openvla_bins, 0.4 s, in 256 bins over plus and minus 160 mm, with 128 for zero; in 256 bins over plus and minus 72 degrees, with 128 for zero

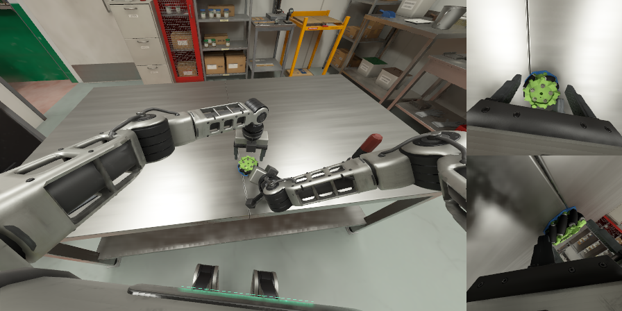R 103 58 598, -5 -22 97, -88 -45 -14, 0. L 62 5 615, -1 64 77, 100 6 -4, 88. Base. Head 5 50. Camera 516, 0 -64 -77

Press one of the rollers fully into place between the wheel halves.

128 128 128 128 128 128 0 124 127 129 128 130 130 204 128 128 128 128 128
